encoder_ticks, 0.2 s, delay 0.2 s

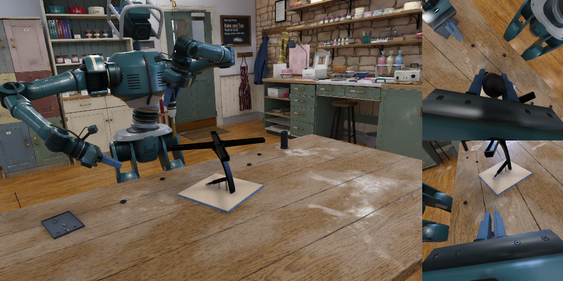R joints 72 71 -100 96 -35 51 -97, 418 -241 169, 5 81 -58, 100 -6 0, 7. L joints 99 11 -86 72 -58 95 97, 440 -29 368, -36 -24 -90, -55 84 0, 34. Torso joints 450. Base. Camera 1445 -425 515, -84 47 -27, 50 86 -6
2868,2858,907,3139,1654,2629,943,7,3171,2178,1065,2865,1388,3127,3153,34,450,0,0,2048

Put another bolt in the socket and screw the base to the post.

2967,2878,815,3155,1315,2577,1287,9,3180,2354,1049,2943,1372,3058,3319,0,450,0,0,2048
